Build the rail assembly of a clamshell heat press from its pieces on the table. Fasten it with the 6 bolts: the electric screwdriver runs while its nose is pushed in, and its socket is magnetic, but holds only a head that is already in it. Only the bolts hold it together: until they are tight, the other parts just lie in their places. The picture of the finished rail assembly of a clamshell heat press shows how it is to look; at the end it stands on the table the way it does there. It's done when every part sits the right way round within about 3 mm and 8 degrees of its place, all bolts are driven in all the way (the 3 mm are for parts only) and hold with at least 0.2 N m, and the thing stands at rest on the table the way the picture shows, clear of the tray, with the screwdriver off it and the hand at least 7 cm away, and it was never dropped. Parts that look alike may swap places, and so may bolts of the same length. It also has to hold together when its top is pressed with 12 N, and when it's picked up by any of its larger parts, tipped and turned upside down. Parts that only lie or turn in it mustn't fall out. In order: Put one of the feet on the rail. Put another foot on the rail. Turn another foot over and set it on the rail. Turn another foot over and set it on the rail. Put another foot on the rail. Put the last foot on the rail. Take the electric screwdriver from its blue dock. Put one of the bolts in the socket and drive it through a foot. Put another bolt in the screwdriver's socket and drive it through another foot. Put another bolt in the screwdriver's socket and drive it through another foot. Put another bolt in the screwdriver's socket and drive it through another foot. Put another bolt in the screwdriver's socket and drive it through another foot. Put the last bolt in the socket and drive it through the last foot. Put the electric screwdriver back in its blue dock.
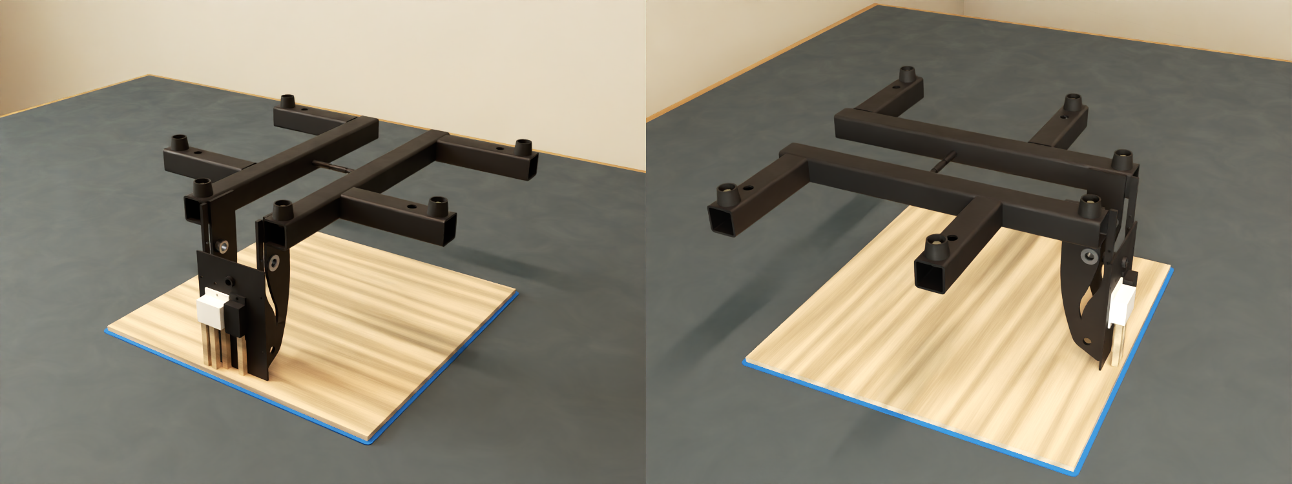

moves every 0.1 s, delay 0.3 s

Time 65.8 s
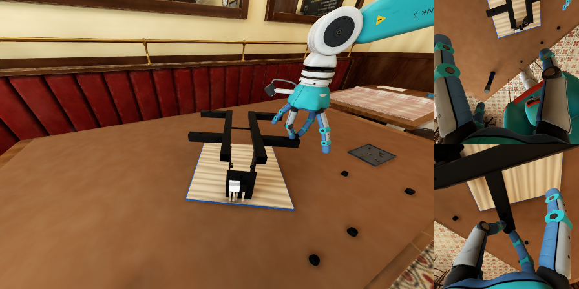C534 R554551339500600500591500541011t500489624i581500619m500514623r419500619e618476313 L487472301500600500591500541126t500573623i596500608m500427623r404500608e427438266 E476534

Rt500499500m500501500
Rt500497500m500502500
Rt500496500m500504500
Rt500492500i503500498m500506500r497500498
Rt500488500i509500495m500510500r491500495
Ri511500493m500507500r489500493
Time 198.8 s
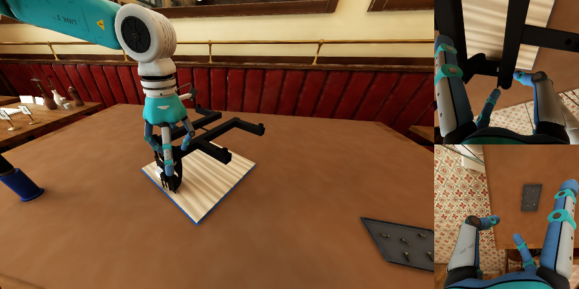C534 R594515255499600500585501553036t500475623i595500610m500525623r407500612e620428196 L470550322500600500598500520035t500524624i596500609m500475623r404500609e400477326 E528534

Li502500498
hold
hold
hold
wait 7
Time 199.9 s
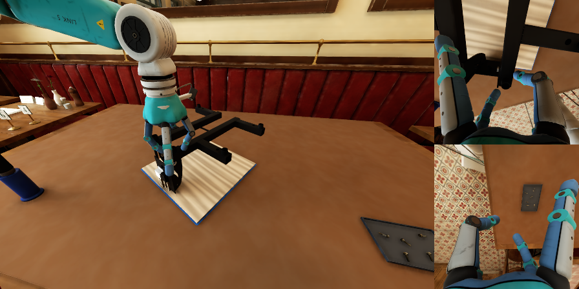C534 R594515255499600500585501553036t500475623i595500610m500525623r407500612e620428196 L470550322500600500598500520035t500524624i595500610m500475623r404500609e400477326 E528534

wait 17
E496502
E477512
E453524
E437531
E444528
hold
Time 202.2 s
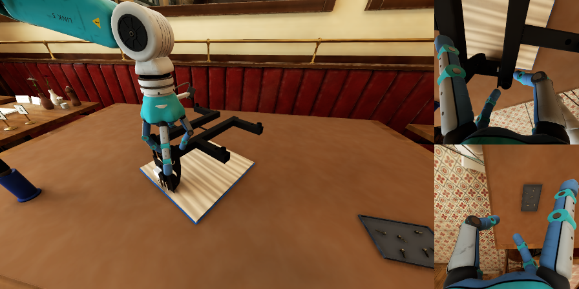C534 R593515256499600500584501554036t500475623i595500610m500525623r407500612e621428197 L469550322500600500598500521035t500524624i595500610m500475623r404500609e399476325 E525535

hold
hold
hold
hold
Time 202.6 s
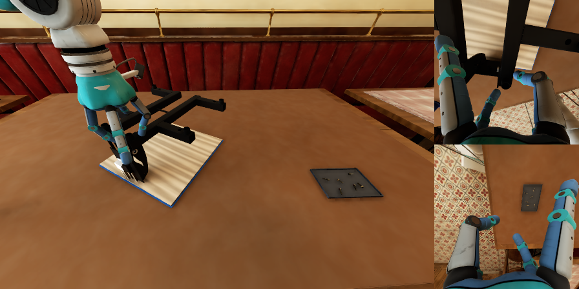C541 R589512278499600500569501573036t500475623i595500610m500525623r407500612e629426227 L453547313500600500590500544035t500524624i595500610m500475623r404500609e384474299 E513542

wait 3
Rt500494502m500506502
Rt500479505m500520504
Rt500466503m500537502r498500498
Rt500461498m500541498
Rm500531496
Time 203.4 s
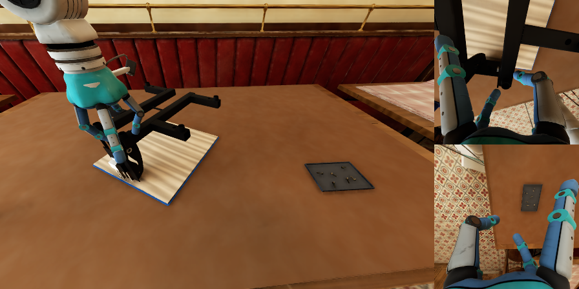C542 R587512281499600500566501575042t500472624i595500610m500527624r407500612e629425232 L450547312500600500589500546035t500524624i595500610m500475623r404500609e382474296 E512542

Rt500483496r496500496
Rt500493498
hold
hold
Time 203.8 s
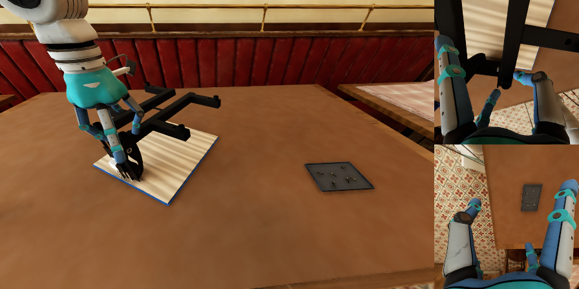C542 R587512281499600500566501575123t500432624i595500610m500569625r408500612e629425232 L450547312500600500589500546035t500524624i595500610m500475623r404500609e382474296 E512542

hold
hold
hold
hold
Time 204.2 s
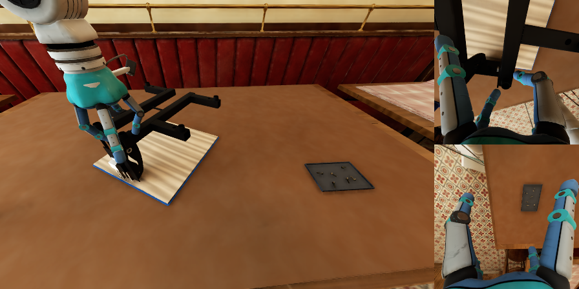C542 R587512281499600500566501575126t500427623i595500610m500572623r408500612e629425232 L450547312500600500589500546035t500524624i595500610m500475623r404500609e382474296 E512542

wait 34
R500496500 L500496499
R499491501500502500500 L500491499
R498488504500506500500t500507500m500495500 L497484499
R495489511500512500500t500513500m500488500 L491478497
R493495519500519500500t500512500 L482474495500501500500
R492507524500527500500t500510500m500490499 L470474492500504500500
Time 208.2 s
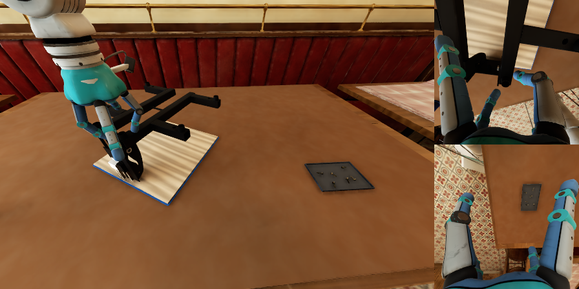C542 R587509282499600500569501572126t500429623i595500610m500571624r408500612e629424231 L449544312500600500589500546035t500524624i595500610m500475623r404500609e381472295 E512542

R492519526500533500500t500506500m500490499e482500532 L460477489500507500500
R492528524500538500500t500505500m500490500 L455479487500509500500
R492532522500541500500t500504500m500488500e487516533 L453480486500511500500
R493533519500543500500t500506500m500488499 L454481486500513501500
